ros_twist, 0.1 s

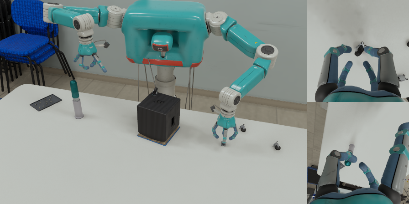R 403 -294 1060, 1 0 -100, 91 -42 1, 11, tips 0 -12 111, 97 0 108, 0 13 111, -96 0 108. L 492 344 811, 0 0 -100, -100 2 0, 44, tips 0 29 123, 28 0 123, 0 -29 123, -28 0 123. Base. Camera 1586 237 1693, -82 -16 -55, -19 98 -1

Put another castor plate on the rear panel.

right_twist: {linear: {x: 0.000, y: 0.000, z: 0.000}, angular: {x: 0.00, y: 0.00, z: 0.00}}
right_gripper: {position: 0.011}
right_thumb: {thumb_x: 0.000, thumb_y: 0.000, thumb_z: 0.000}
right_index: {index_x: 0.000, index_y: 0.000, index_z: 0.000}
right_middle: {middle_x: 0.000, middle_y: 0.000, middle_z: 0.000}
right_ring: {ring_x: 0.000, ring_y: 0.000, ring_z: 0.000}
left_twist: {linear: {x: -0.007, y: 0.002, z: -0.063}, angular: {x: 0.00, y: 0.00, z: -0.17}}
left_gripper: {position: 0.045}
left_thumb: {thumb_x: 0.000, thumb_y: 0.000, thumb_z: 0.000}
left_index: {index_x: 0.000, index_y: 0.000, index_z: 0.000}
left_middle: {middle_x: 0.000, middle_y: 0.000, middle_z: 0.000}
left_ring: {ring_x: 0.000, ring_y: 0.000, ring_z: 0.000}
cmd_vel: {linear: {x: 0.000, y: 0.000}, angular: {z: 0.00}}
